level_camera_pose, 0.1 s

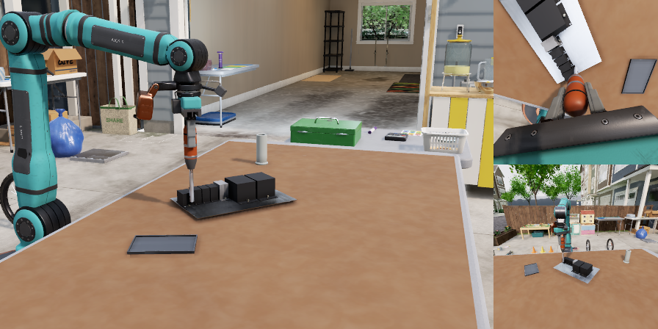R -152 284 1368, 0 100 0, 25 0 -97, 35. Camera 475, 0 25 97, 100 0 0
R462571592500600500525500403035

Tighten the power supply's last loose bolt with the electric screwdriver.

R471570595500600500525500403025
